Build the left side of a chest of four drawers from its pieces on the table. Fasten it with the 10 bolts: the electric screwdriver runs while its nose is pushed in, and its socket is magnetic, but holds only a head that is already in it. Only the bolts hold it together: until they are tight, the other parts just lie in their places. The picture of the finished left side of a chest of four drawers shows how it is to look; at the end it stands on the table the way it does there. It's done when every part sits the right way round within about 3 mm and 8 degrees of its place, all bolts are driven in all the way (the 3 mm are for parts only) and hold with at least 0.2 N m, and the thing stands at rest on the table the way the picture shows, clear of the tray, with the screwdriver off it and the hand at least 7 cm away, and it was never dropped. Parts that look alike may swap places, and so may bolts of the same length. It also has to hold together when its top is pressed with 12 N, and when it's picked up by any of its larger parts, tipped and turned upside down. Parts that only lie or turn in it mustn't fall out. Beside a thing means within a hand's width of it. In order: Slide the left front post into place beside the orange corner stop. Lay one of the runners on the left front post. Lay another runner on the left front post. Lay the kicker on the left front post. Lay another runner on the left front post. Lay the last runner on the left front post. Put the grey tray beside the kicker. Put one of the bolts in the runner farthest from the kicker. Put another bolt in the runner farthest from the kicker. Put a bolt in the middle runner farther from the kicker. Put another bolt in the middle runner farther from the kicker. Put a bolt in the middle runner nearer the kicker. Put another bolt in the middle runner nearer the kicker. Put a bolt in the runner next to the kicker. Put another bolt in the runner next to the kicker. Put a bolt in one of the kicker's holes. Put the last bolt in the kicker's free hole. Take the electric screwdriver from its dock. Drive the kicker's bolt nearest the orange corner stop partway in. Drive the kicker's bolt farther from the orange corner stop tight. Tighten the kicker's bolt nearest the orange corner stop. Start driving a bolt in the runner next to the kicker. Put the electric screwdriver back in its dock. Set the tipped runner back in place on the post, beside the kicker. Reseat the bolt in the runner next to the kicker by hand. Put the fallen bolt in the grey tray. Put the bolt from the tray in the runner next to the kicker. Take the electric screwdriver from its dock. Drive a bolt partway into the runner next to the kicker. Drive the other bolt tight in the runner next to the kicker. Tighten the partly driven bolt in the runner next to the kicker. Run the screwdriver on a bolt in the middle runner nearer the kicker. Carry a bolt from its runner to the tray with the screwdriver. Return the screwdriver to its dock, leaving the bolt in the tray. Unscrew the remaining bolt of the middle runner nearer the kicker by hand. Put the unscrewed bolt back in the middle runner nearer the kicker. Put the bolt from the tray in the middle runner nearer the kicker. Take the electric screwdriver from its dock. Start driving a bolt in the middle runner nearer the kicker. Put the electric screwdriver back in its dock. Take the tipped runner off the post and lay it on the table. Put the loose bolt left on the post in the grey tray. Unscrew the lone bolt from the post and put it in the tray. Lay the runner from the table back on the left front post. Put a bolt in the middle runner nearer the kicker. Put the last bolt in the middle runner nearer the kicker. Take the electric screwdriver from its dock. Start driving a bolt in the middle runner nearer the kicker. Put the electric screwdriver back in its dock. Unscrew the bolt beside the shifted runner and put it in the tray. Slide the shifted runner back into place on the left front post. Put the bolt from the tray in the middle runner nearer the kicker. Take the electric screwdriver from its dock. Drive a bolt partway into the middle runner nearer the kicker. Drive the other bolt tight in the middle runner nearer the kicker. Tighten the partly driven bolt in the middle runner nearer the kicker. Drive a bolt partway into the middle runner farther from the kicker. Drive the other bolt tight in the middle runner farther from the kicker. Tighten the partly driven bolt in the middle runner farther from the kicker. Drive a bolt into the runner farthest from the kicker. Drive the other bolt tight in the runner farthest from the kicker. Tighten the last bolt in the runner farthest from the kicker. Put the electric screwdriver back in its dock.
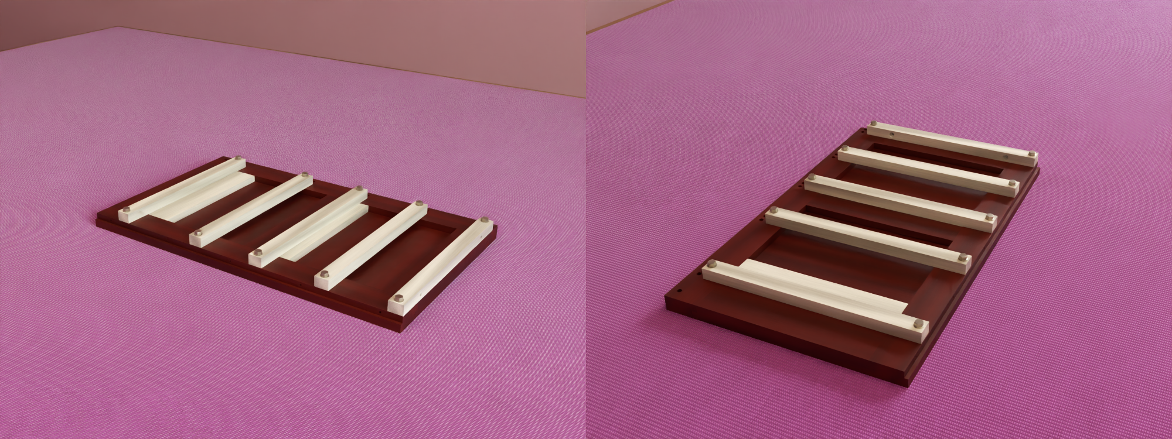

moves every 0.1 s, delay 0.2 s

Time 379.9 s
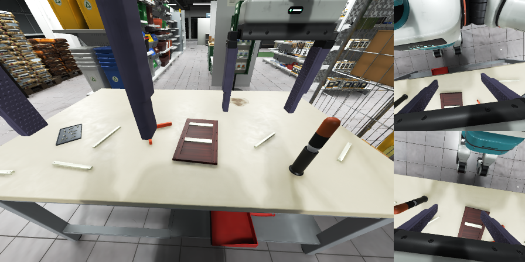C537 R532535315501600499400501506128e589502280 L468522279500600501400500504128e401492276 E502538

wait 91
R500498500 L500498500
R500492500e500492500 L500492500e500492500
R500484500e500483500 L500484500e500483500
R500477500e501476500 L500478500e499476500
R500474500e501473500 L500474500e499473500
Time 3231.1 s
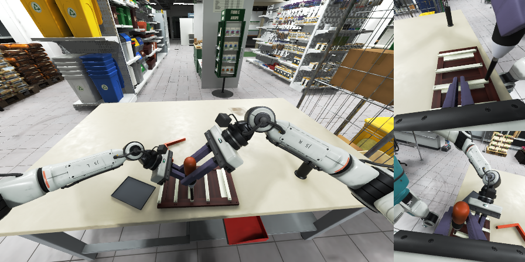C538 R490590308426564480475501597036e602570287 L497625330574568503506498400008e395567276 E496538

R499500499
R500499498
R500499498
R501499499
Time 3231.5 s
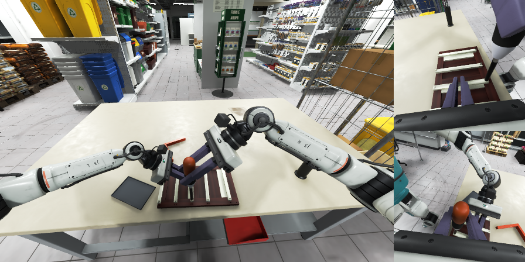C538 R489590308426565481475501597036e602570288 L497625330574568503506498400008e395567276 E496538

hold
R502499500
R502499501
R501500502
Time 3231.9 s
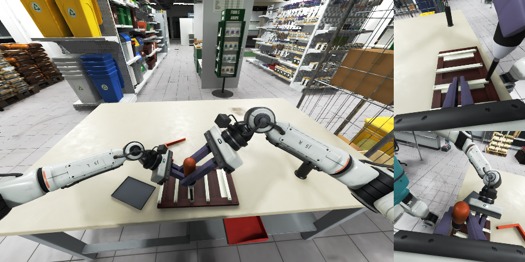C538 R490590307426564480475501597036e602570287 L497625330574568503506498400008e395567276 E496538

R500500503
R499500502
R498500501
R498500499
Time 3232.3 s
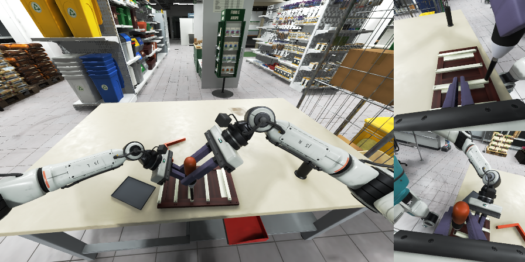C538 R490590308426564480475501597036e602570287 L497625330574568503506498400008e395567276 E496538

hold
R500500498
hold
R501500499
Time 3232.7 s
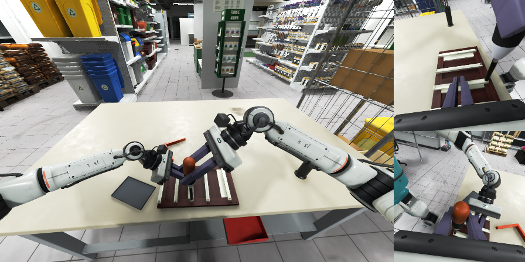C538 R489590308426565481475501597036e601570288 L497625330574568503506498400008e395567276 E496538

R501500500
hold
hold
hold
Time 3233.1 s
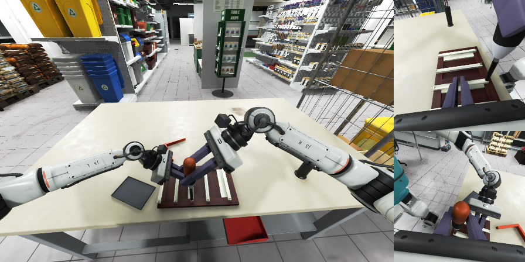C538 R490590307426564481475501597036e602570287 L497625330574568503506498400008e395567276 E496538

hold
hold
hold
hold
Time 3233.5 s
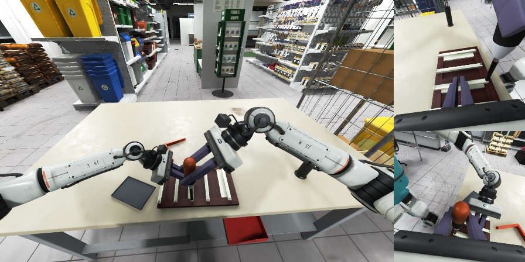C538 R490590307426564481475501597036e602571287 L497625330574568503506498400008e395567276 E496538

hold
hold
hold
hold
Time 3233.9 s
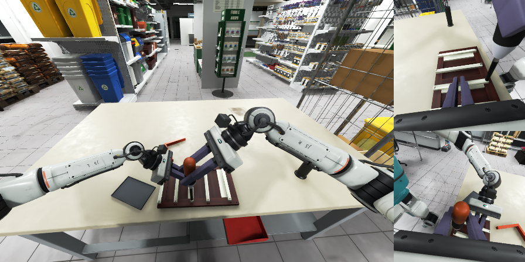C538 R490590307426564480475501597036e602571287 L497625330574568503506498400008e395567276 E496538

hold
hold
hold
hold
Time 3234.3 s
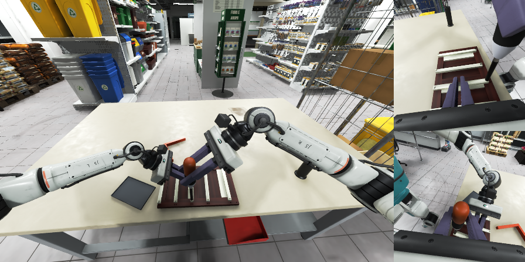C538 R490590307426564480475501597036e602571287 L497625330574568503506498400008e395567276 E496538

hold
hold
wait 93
R500499500
hold
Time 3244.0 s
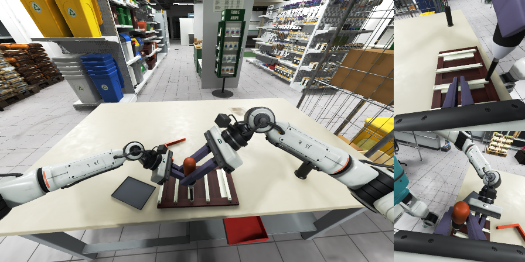C538 R490590307426564480475501597036e602570287 L497625330574568503506498400008e395567276 E496538

hold
hold
hold
R500499499
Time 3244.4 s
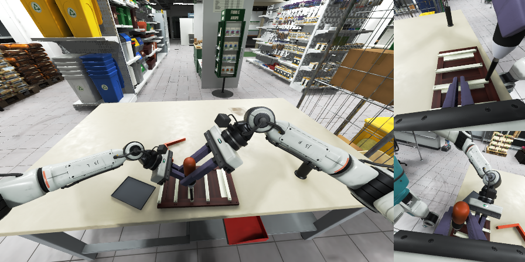C538 R490590307426565480475501597036e602570287 L497625330574568503506498400008e395567276 E496538

hold
R501500500
hold
hold
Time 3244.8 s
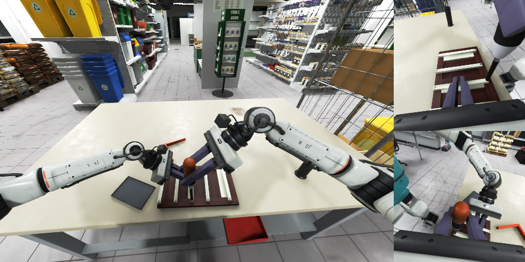C538 R490590307426565480475501597036e602570287 L497625330574568503506498400008e395567276 E496538

R501499501
hold
R500499501
hold
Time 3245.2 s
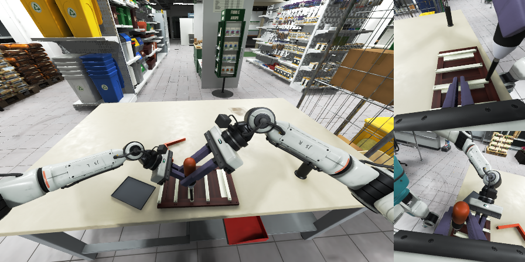C538 R490590307426564480475501597036e602571287 L497625330574568503506498400008e395567276 E496538

R499500501
R499500500
R500499499
hold
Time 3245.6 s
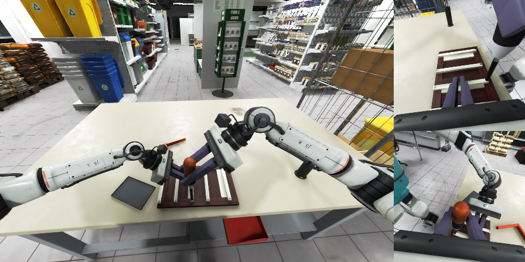C538 R490590307426564480475501597036e602570287 L497625330574568503506498400008e395567276 E496538

R501499499
R501500500
R501500501
hold
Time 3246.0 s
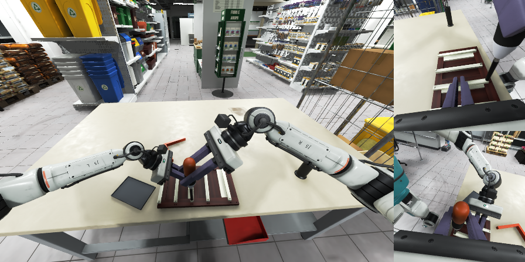C538 R490590307426565481475501597036e602570287 L497625330574568503506498400008e395567276 E496538

hold
hold
hold
hold
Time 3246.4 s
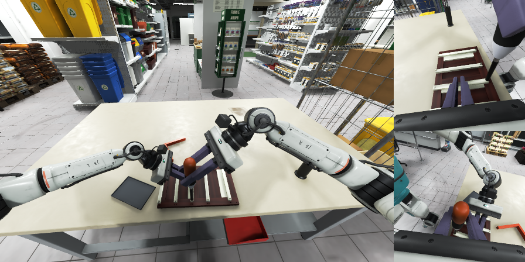C538 R490590307426564480475501597036e602571287 L497625330574568503506498400008e395567276 E496538

hold
hold
hold
hold
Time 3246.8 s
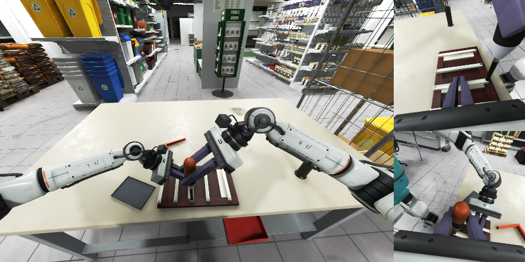C538 R490590307426564480475501597036e602571287 L497625330574568503506498400008e395567276 E496538

hold
hold
hold
hold
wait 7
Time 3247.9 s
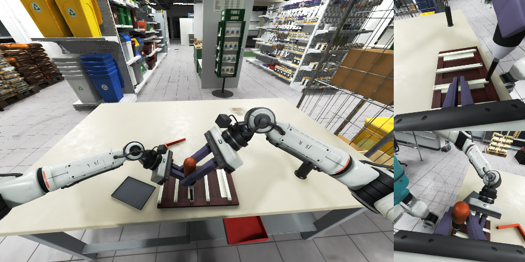C538 R490590307426564480475501597036e602571287 L497625330574568503506498400008e395567276 E496538

hold
hold
hold
hold
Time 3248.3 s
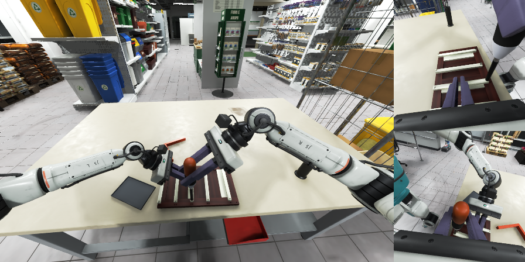C538 R490590307426564480475501597036e602571287 L497625330574568503506498400008e395567276 E496538

hold
hold
hold
hold
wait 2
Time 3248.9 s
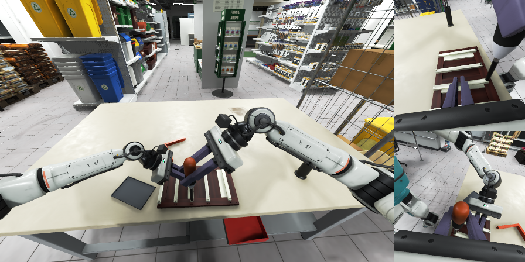C538 R490590307426564480475501597036e602571287 L497625330574568503506498400008e395567276 E496538

hold
hold
hold
hold
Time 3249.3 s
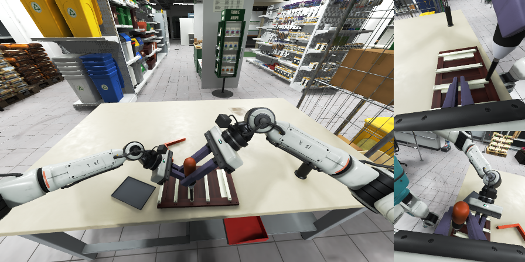C538 R490590307426564480475501597036e602571287 L497625330574568503506498400008e395567276 E496538

hold
hold
hold
hold
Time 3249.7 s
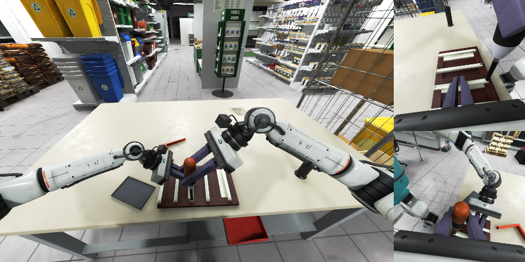C538 R490590307426564480475501597036e602571287 L497625330574568503506498400008e395567276 E496538

hold
hold
hold
hold
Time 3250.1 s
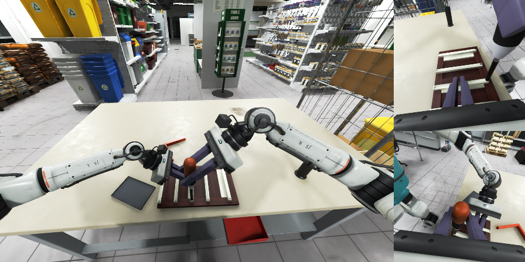C538 R490590307426564480475501597036e602571287 L497625330574568503506498400008e395567276 E496538

hold
hold
hold
hold
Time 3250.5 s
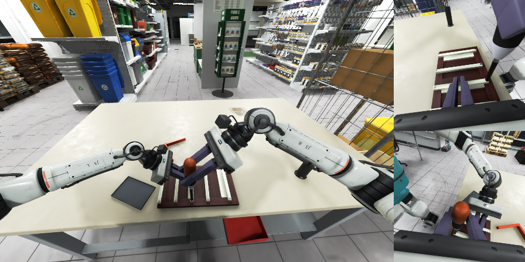C538 R490590307426564480475501597036e602571287 L497625330574568503506498400008e395567276 E496538

hold
hold
hold
hold
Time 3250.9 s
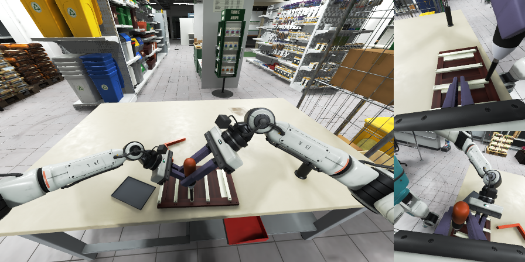C538 R490590307426564480475501597036e602571287 L497625330574568503506498400008e395567276 E496538

hold
hold
hold
hold
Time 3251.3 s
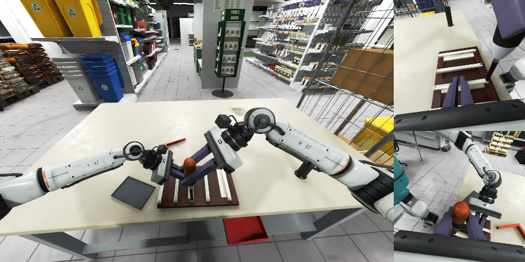C538 R490590307426564480475501597036e602571287 L497625330574568503506498400008e395567276 E496538

hold
hold
hold
hold
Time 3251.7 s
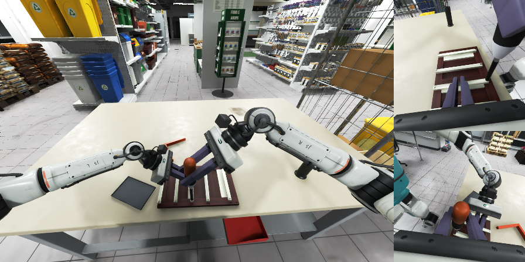C538 R490590307426564480475501597036e602571287 L497625330574568503506498400008e395567276 E496538

hold
hold
hold
hold
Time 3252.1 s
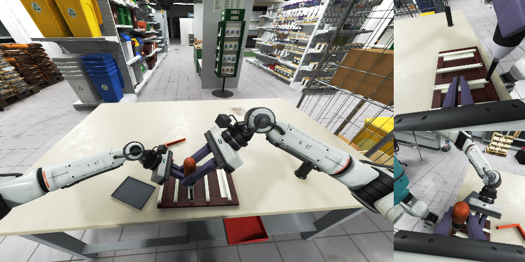C538 R490590307426564480475501597036e602571287 L497625330574568503506498400008e395567276 E496538

hold
hold
hold
hold
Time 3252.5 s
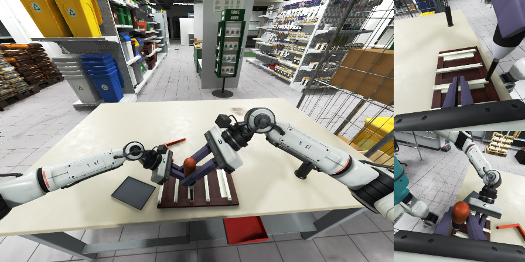C538 R490590307426564480475501597036e602571287 L497625330574568503506498400008e395567276 E496538

hold
hold
hold
hold
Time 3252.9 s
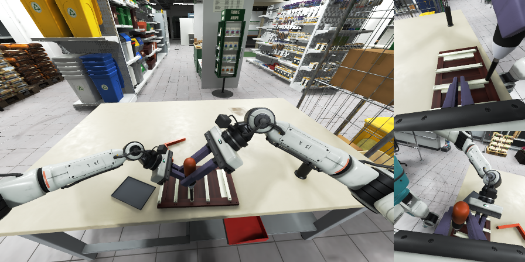C538 R490590307426564480475501597036e602571287 L497625330574568503506498400008e395567276 E496538

hold
hold
hold
hold
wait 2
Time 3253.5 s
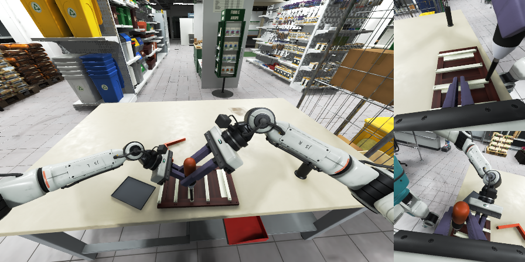C538 R490590307426564480475501597036e602571287 L497625330574568503506498400008e395567276 E496538

hold
hold
hold
hold
hold
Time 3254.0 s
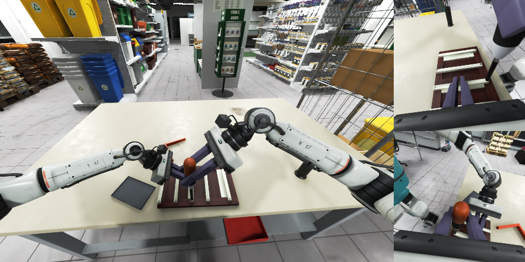C538 R490590307426564480475501597036e602571287 L497625330574568503506498400008e395567276 E496538

hold
hold
hold
hold
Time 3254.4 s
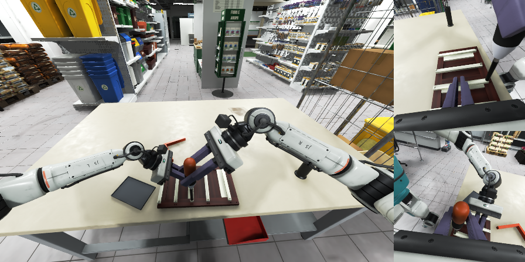C538 R490590307426564480475501597036e602571287 L497625330574568503506498400008e395567276 E496538

hold
hold
hold
hold
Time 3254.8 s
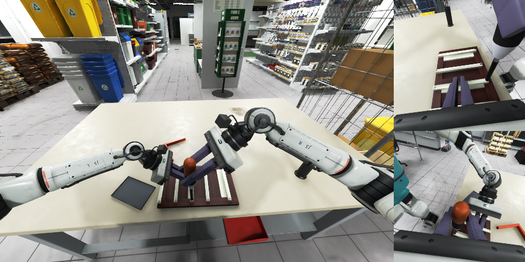C538 R490590307426564480475501597036e602571287 L497625330574568503506498400008e395567276 E496538

hold
hold
hold
hold
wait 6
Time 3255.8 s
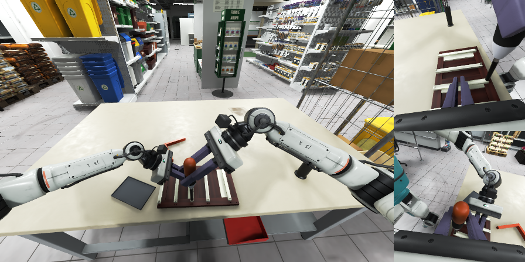C538 R490590307426564480475501597036e602571287 L497625330574568503506498400008e395567276 E496538

hold
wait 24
R500500501
R500502500
R500503500
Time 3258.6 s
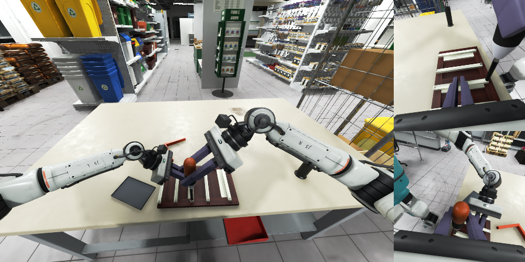C538 R490590307426564480475501597036e602571287 L497625330574568503506498400008e395567276 E496538

R500503500
R501504501
hold
R501504501
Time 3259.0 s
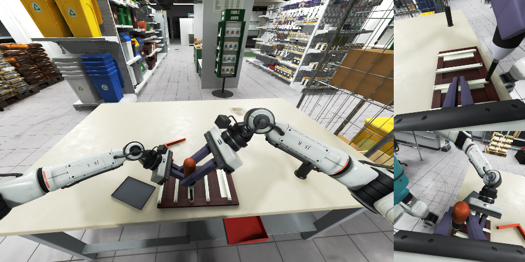C538 R490591307426564480475501597036e602571287 L497625330574568503506498400008e395567276 E496538

hold
R501505500
hold
hold
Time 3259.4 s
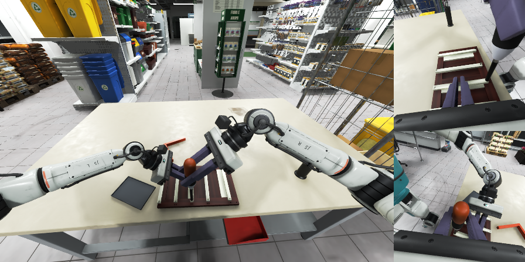C538 R490591307426564480475501597036e602571287 L497625330574568503506498400008e395567276 E496538

R500505501
hold
hold
hold
